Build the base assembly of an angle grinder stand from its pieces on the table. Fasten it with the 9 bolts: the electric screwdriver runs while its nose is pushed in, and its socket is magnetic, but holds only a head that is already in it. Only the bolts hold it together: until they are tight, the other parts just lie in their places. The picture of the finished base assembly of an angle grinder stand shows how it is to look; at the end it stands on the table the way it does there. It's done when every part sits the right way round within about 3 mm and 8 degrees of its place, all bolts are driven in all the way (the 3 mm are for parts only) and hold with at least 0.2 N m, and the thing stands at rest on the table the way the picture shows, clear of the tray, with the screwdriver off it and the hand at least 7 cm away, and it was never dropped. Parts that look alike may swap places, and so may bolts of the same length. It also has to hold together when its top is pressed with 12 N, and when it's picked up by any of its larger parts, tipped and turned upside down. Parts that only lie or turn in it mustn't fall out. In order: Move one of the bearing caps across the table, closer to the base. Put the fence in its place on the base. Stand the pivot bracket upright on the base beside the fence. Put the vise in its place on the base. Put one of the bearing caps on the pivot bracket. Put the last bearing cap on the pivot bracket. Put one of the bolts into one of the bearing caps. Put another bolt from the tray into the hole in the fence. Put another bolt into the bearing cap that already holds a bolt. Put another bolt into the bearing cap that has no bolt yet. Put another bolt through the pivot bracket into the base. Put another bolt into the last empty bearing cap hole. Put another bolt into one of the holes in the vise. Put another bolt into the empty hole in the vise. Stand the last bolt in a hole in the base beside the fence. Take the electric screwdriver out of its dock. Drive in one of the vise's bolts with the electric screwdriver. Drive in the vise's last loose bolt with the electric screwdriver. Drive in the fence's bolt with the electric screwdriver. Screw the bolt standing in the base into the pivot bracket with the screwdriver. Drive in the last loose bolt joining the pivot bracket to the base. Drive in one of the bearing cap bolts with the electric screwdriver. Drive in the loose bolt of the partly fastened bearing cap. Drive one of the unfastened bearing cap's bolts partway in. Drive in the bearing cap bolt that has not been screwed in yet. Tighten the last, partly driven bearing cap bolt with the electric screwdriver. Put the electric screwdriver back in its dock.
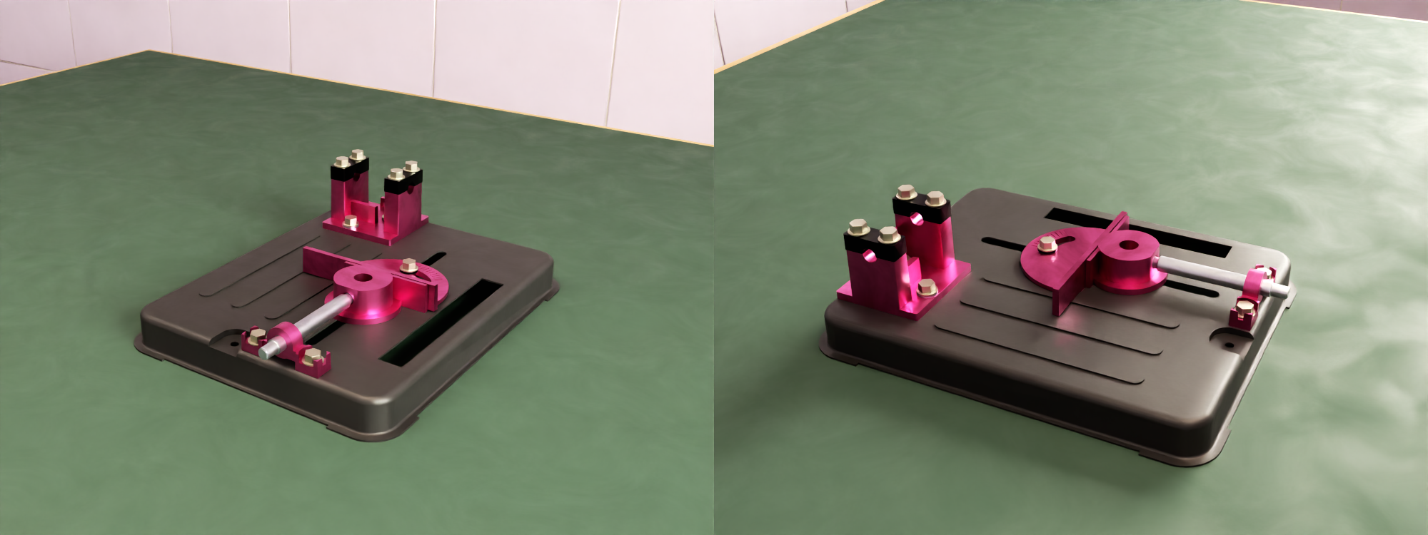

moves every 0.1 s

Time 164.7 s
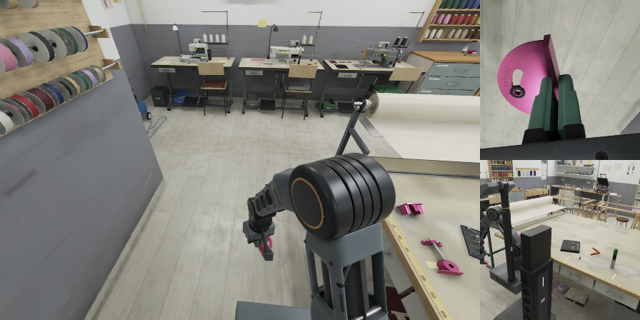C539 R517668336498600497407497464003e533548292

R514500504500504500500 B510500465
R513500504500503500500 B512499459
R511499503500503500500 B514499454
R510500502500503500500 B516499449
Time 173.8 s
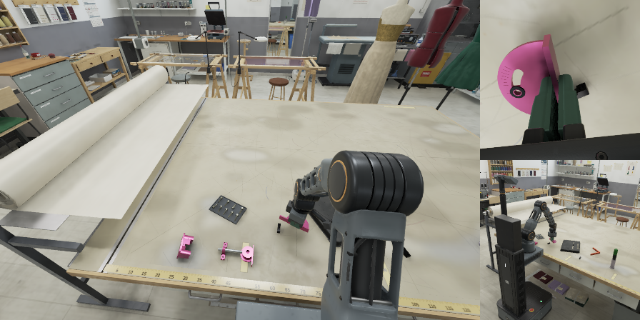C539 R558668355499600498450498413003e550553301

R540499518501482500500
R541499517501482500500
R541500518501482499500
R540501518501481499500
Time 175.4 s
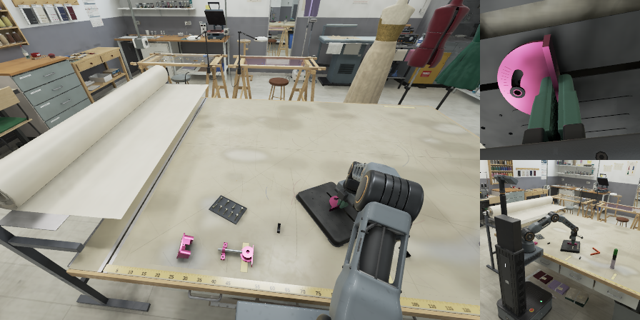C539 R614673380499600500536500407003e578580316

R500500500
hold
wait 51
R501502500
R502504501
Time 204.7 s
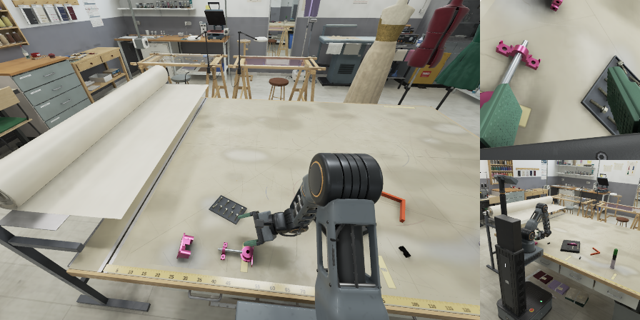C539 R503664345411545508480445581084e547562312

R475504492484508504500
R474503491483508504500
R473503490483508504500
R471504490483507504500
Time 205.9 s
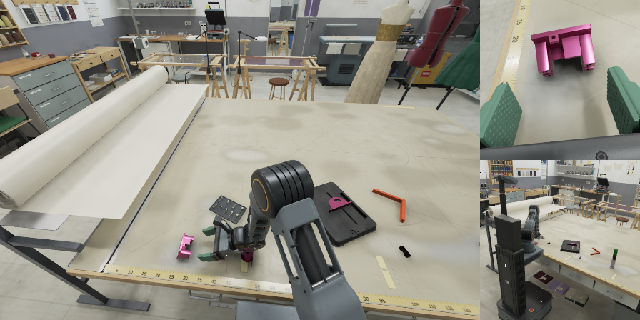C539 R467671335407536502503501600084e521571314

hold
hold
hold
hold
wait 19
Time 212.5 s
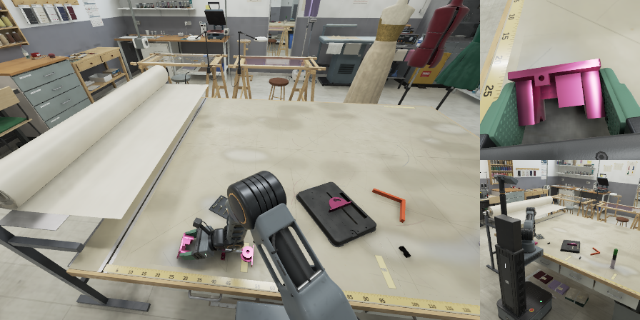C539 R449677337407536501502500600070e509578314

R504486503499501499500
R512484508497502494500
R521485513496503489500
R528489515494504485500
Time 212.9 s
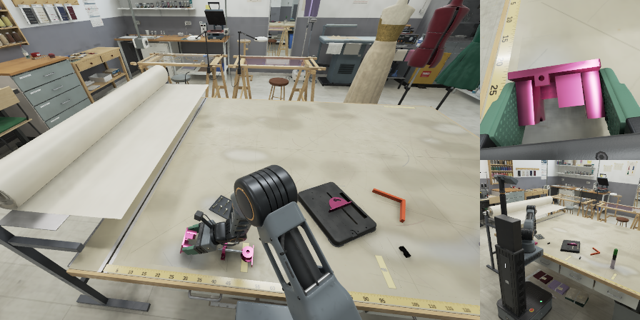C539 R454671340410544502504503600070e514571311

R531493515493505483500
R531495515493505483500
R531496515494504483500
R531497516494504483500
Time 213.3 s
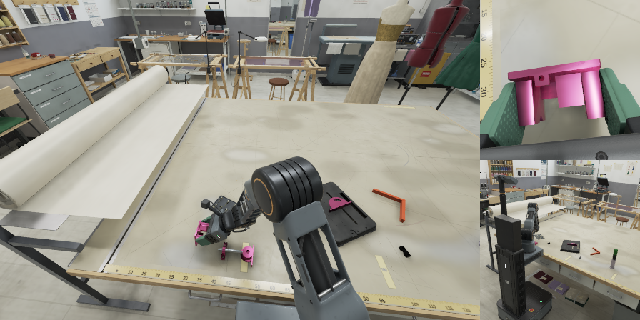C539 R467669346423564503513511599070e522563308

R531498516493504483500
R531498516493504484500
R530499516494504484500
R528499515494504484500
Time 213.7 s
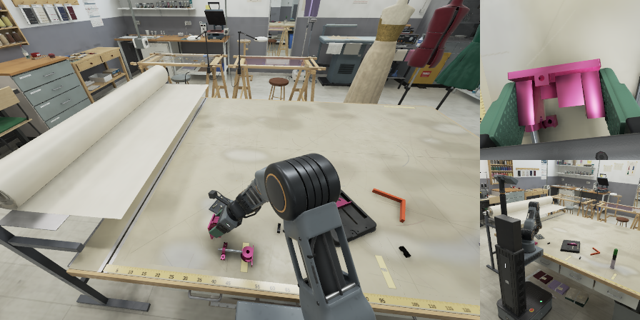C539 R479668353440580500522517596070e526560306

R528499515494504484500
R529500515494504484500
R531501515494505484500
R533501515493505483500
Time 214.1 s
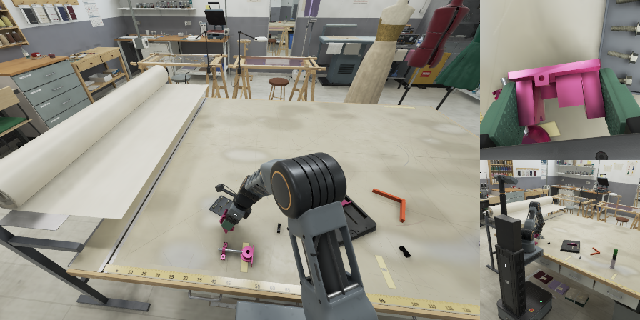C539 R492668359460591495532519593070e529560307

R533501515493504483500
R533502516493504482500
R532503516493504482500
R532503515493505482500
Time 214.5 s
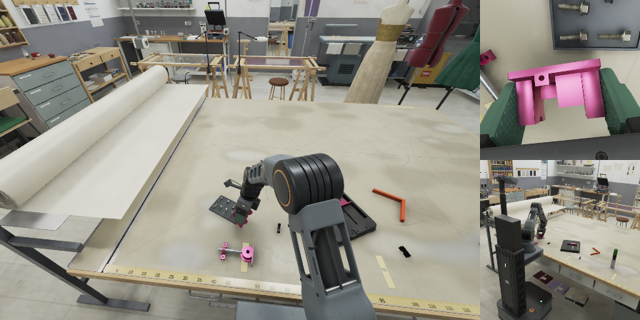C539 R505668366482598488542519589070e530563311

R533504515493505482500
R533504514493504482500
R533505513493504483500
R533505513492505483500
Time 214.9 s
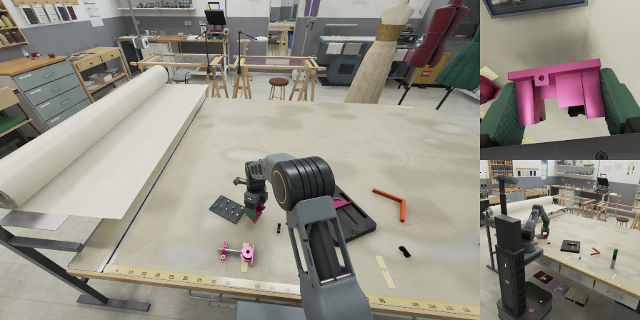C539 R519670371505597478552516584070e531570317

R534506513492505482500
R534506515493504482500
R534506515493504482500
R533506515493504482500
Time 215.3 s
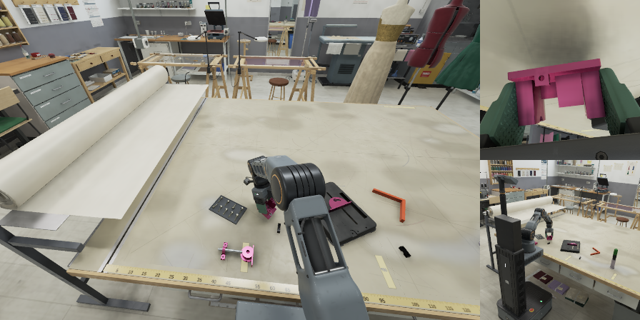C539 R533672378527591467561510578070e532581324

R532506515493504482500
R531506515493504483500
R527509513493504485500
R519513509495503489500
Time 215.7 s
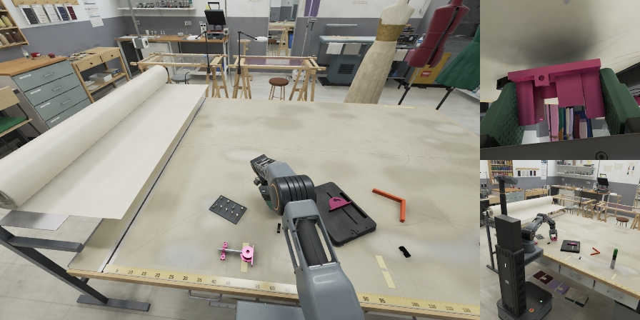C539 R546675384544578457567503574070e534597331

R511514505497501493500
R505508502499500497500
hold
hold
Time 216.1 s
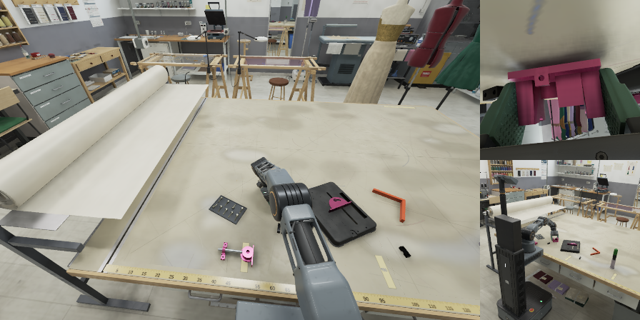C539 R549679385549574454568500573070e535605333

hold
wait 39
R500501500
R500503499499500499500
R501504498
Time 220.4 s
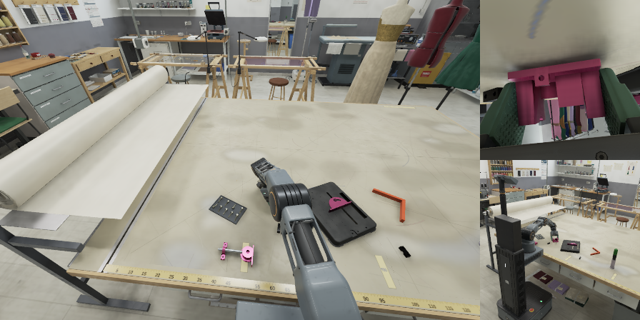C539 R549680385549574454568500573070e535605333

R500503499
R500502500
R500502500
R500500500
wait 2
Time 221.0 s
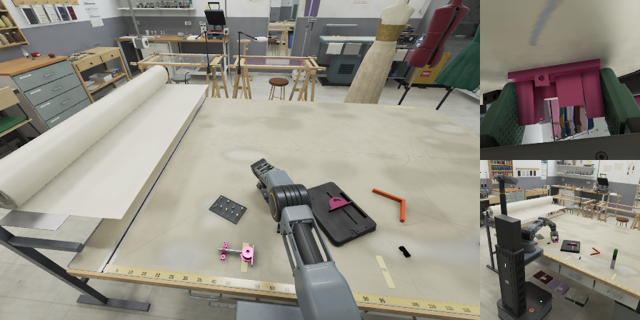C539 R549680385549574453568500573070e534606333

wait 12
R500500500500500500514
R500500500500500500509
hold
hold
hold
hold
R500499500
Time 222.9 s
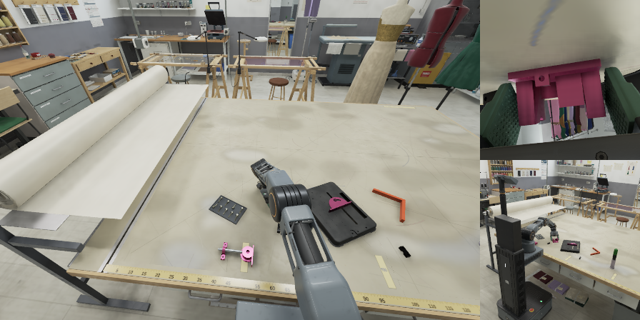C539 R549680385549574453568500573079e534606333

R497495503
R493488507
R490483510
R489480510
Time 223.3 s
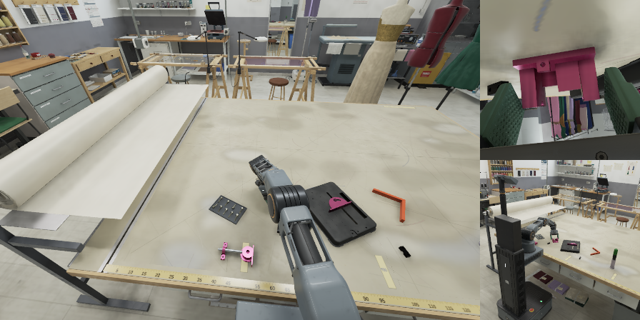C539 R547676387549574454568500573079e533608333

R492486506
R497494503
R500499500
hold
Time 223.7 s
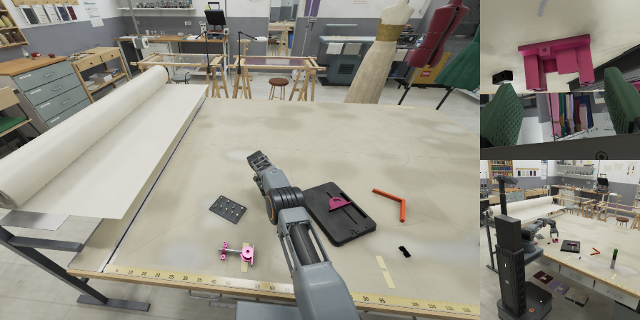C539 R545672389549574453568500573079e533609333

R500500500
hold
hold
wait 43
R500500500500500501505
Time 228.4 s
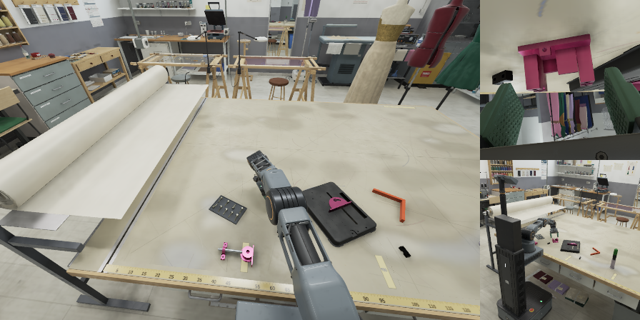C539 R545672389549574454568500573079e533609333

R501499500502500503500
R502497499505500505500
R503495498508500508500
R503494497510501510500
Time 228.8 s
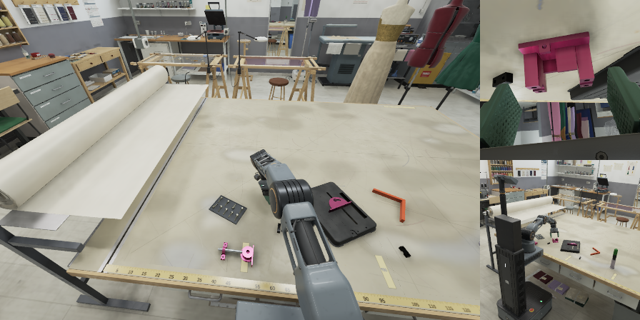C539 R545671388542581460568500573084e534600332

R504493497511501511500
R503493497511500512500
R503493497511500513500
R503493496511500512500
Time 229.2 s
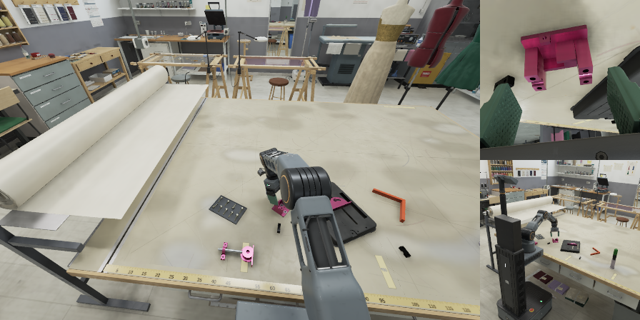C539 R547668387527593474569501573084e539584327

R504495496511500512500
R503500496510500510500
R504508496507500507500
R503513496503500504500
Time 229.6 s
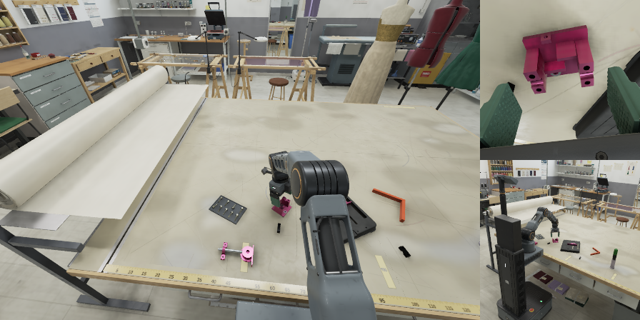C539 R548670385516598485569500573084e542575322

R502510498
hold
R500500500
hold
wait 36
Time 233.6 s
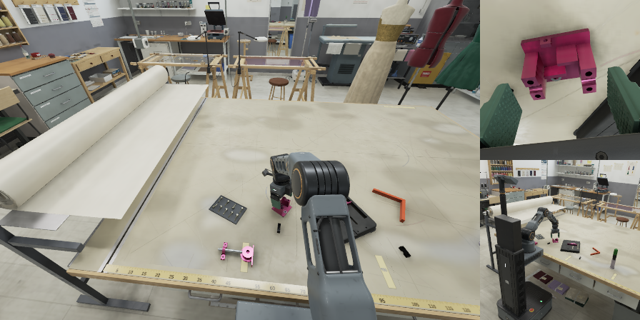C539 R548671385515598485569501573084e543575322

R501503500
R502512498
R503519497
R503521497501500500500
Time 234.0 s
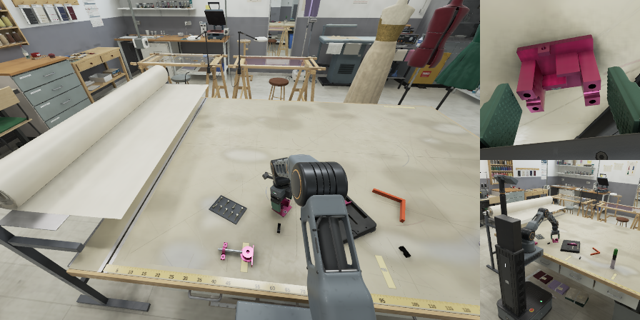C539 R549676384515598485569501573084e543577323

R503518498
R502514498
R502509499
R501504499
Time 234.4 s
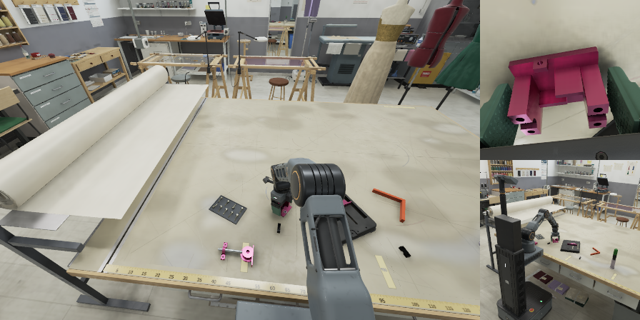C539 R550682384515598486569500573084e544580325

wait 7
R500500500500500500477
hold
hold
hold
hold
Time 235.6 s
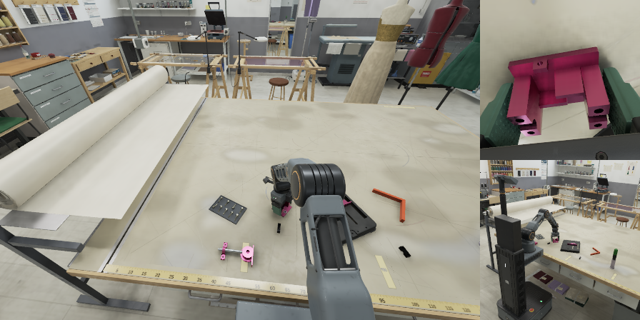C539 R550682383515598486569500573072e544580325

hold
hold
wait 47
R500499500
R501493500
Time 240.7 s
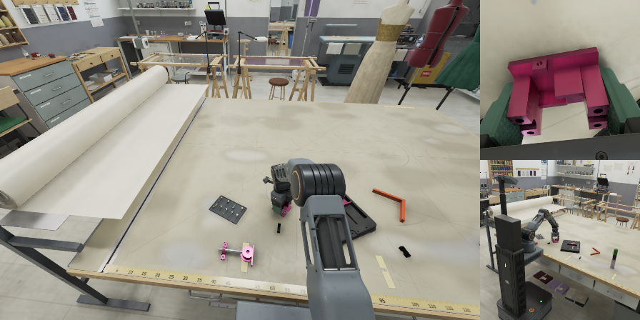C539 R550682383515598486569500573070e544580325

R502486501
R510481504500503500500
R520480509500507500500
R533482514500512500500
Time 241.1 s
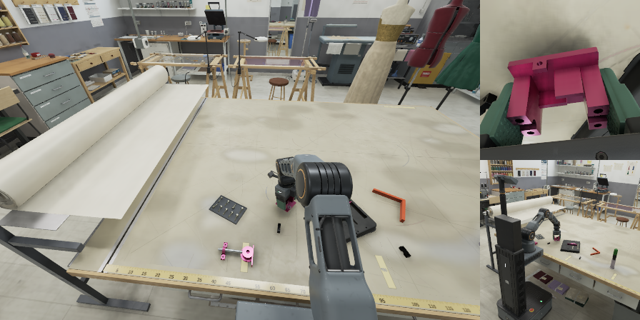C539 R554675385514598486572500570070e546577324

R543486518500515500500
R548491519500517499500
R549492519500517499500
R547494518500516500500
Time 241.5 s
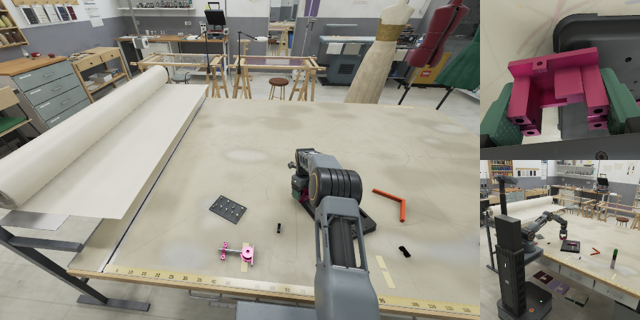C539 R575670394510598482587500549070e556585326

R543496516500515500500
R531505511500511499500
R517511506500506499500
R506510502500503500500
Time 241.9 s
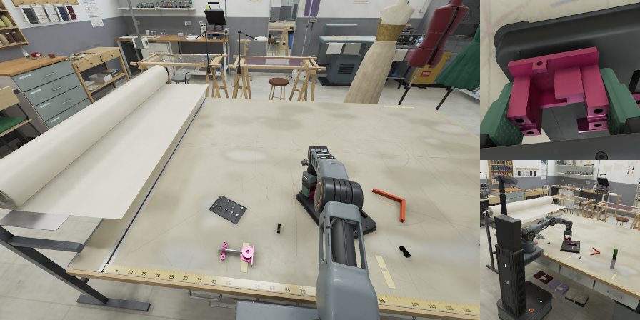C539 R587673398508598480593500536070e563597329

hold
R500500500
hold
hold
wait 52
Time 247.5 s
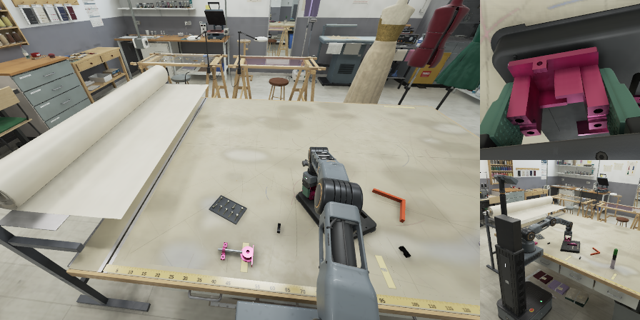C539 R587673398507598481594500535070e563598330

R500501501
R499504502
R499505502
R499503500
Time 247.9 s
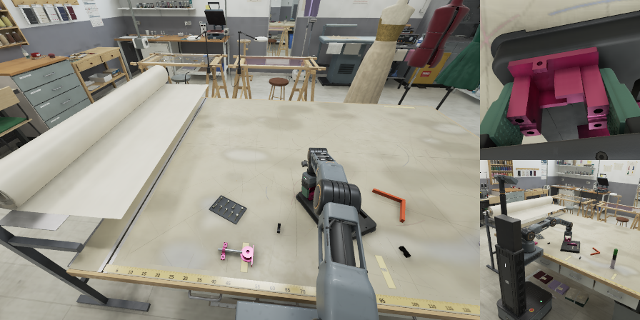C539 R587675398507598481594500535070e563600330

R500501499501500500500
hold
R501500500
R501500501
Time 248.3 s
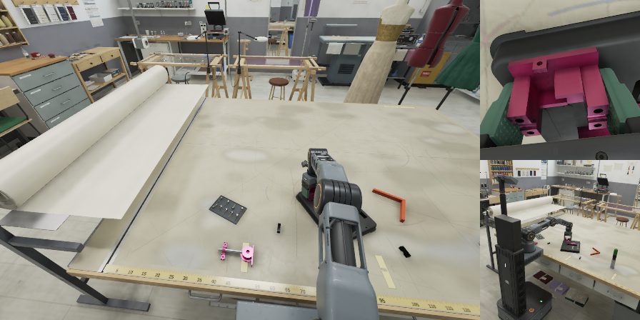C539 R587675398507598481594500535070e563599330

hold
R500499502
R499499501
hold
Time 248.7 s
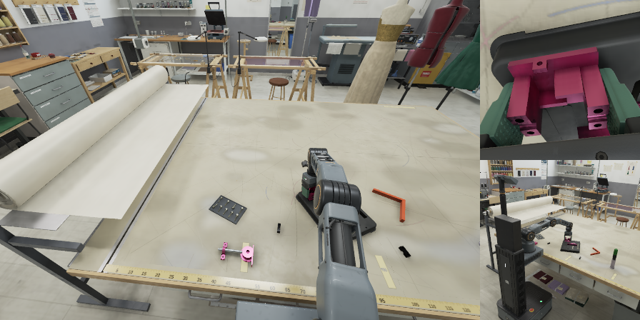C539 R587675399507598481594500535070e563600330

R499500500
R499500499
R500500499
R501501499
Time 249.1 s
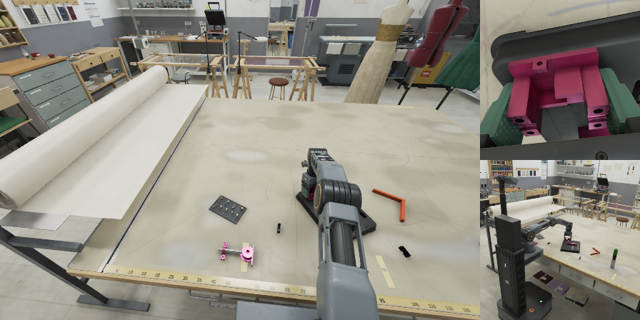C539 R586675398507598481594500535070e563599330

R501501500
hold
R500500501
hold
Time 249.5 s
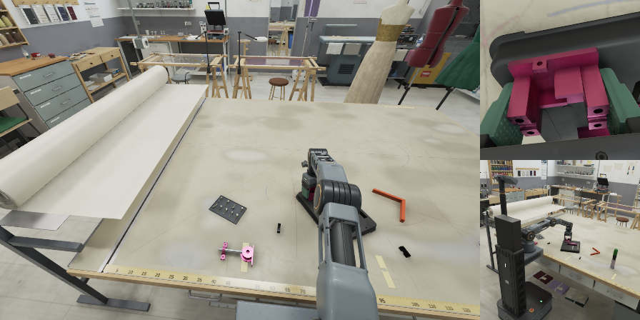C539 R587675398507598481594500535070e564600330

hold
hold
R500500500500499500500
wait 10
R500501501500500500514
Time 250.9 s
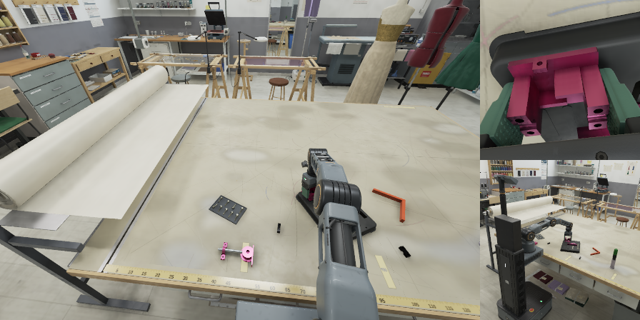C539 R587675398507598481593500536070e563600330

R500501501500500500509
hold
hold
hold
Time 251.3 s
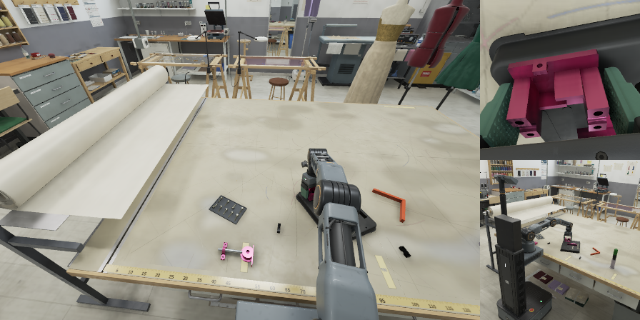C539 R587676399507598481593500536079e564600330

hold
R500498500
R500493501
R499487502
R498481503
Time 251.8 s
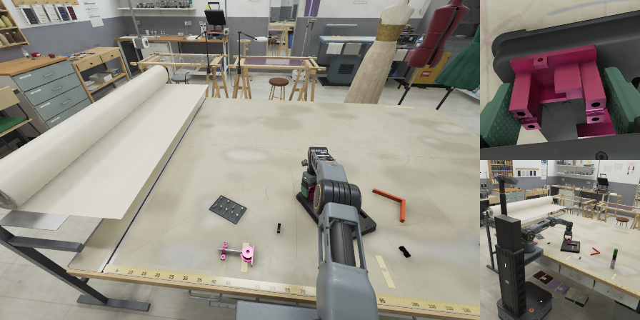C539 R587674399507598481593500536079e563599330

R498478504
R498478504
R499483503
R499491501
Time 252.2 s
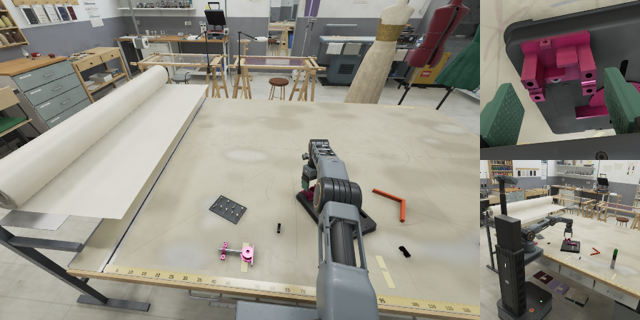C539 R586664401507598481593500536079e563597330

R500498500
R500500500
hold
hold
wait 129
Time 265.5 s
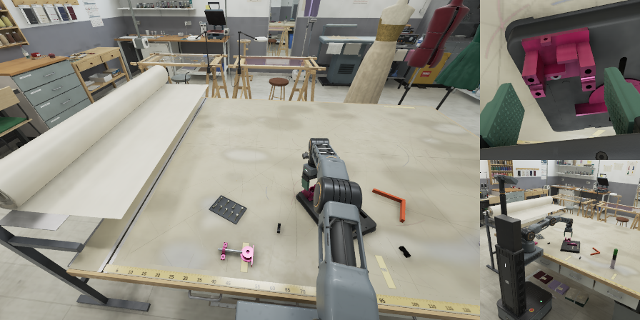C539 R586664400507598481593500536079e563597330

R499500499500500500460
R495499496500498500460
R489498492501496500460
R481497485501493501500
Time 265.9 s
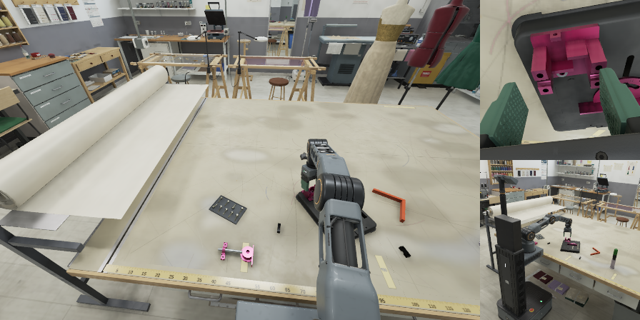C539 R583663398508598482592500539066e561592328

R473496479501491502460
R467494474501489502463
R462493470501487502500
R459493467501486502500
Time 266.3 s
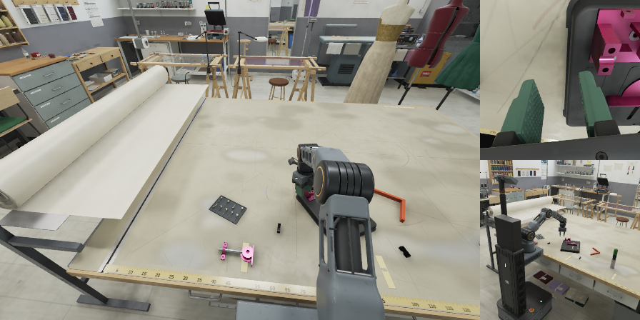C539 R568661387508599485584501554033e555575321

R457495466501485502500
R457496467501485502500
R456497468501485503500
R457498469501486503500
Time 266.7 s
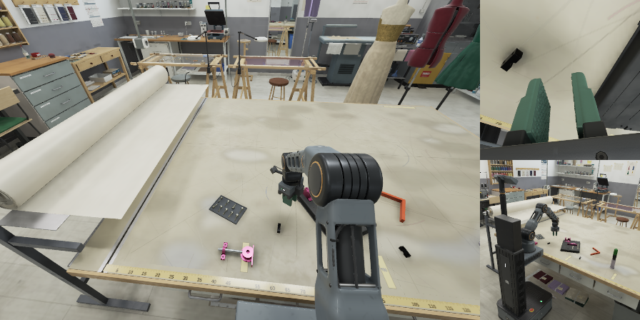C539 R550660373508599489570502571025e546562311

R456499468501486502500
R455502468501486502500
R456504468501486503500
R457506468501485503500
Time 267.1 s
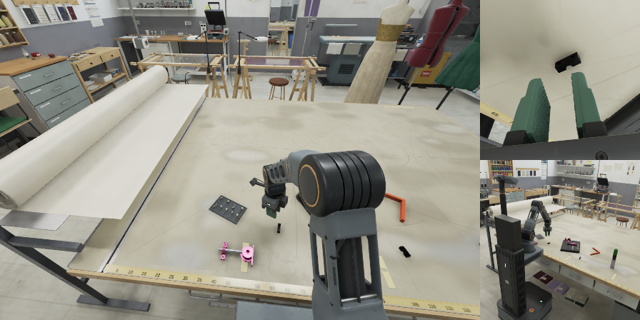C539 R532661360507600493554502584025e539554303

R457507469502485502500
R457508469502486502500
R458508468501486503500
R458509468501486503500
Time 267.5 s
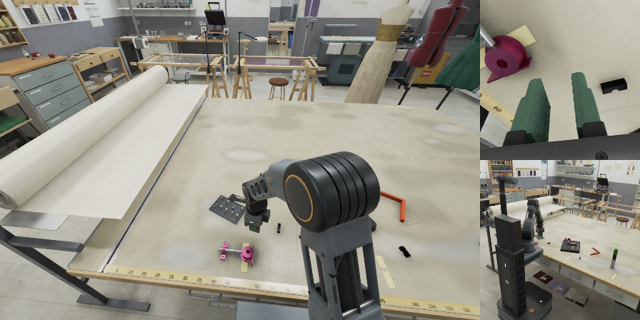C539 R514664347505600497535501594025e531551296

R458511468501486502500
R459513469501487502500
R463514471501487503500
R473516479500491502500
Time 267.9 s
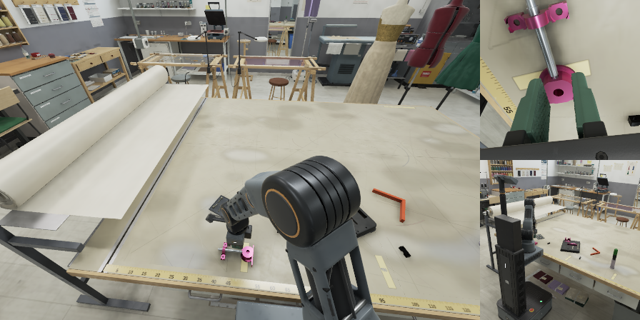C539 R498669334503600500517500599025e524551292

R483518487500494501500
R492513495
R497505499
hold
